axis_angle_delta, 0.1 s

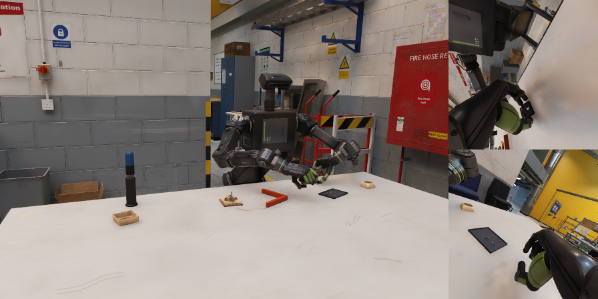R 652 -136 52, 19 46 -86, 66 59 46, 10, tips 17 30 107, 18 65 108, 6 44 74, -10 40 66, -21 39 60. L 473 35 19, 15 -59 -80, 97 25 -1, 34, tips 15 -23 125, 24 -74 125, 6 -70 125, -10 -40 66, -21 -39 60. Base. Camera 1767 -944 468, -92 35 -19, 35 94 1

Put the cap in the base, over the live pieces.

right position: 0.0 0.0 0.0; gripper: 0.9; thumb: 0.0 0.0 0.0; index: 0.0 0.0 0.0; middle: 0.0 0.0 0.0; ring: 0.0 0.0 0.0; little: 0.0 0.0 0.0
left position: 0.1 0.0 -0.2; rotation: 0.48 -0.72 0.49 0.3; gripper: 3.0; thumb: 0.0 -0.1 0.0; index: 0.0 0.2 0.0; middle: 0.0 0.1 0.0; ring: 0.0 0.0 0.0; little: 0.0 0.0 0.0
